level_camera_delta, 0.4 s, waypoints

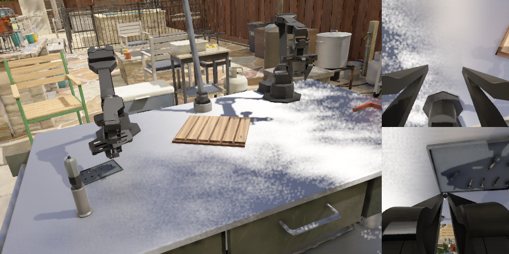R -343 528 958, -29 83 47, -83 3 -55, 6. L 466 383 1310, -1 100 -9, -100 0 7, 54. Camera 574, -3 41 91, 100 8 0

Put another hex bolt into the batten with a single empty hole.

R594490508487472456496 L500500500500500500500
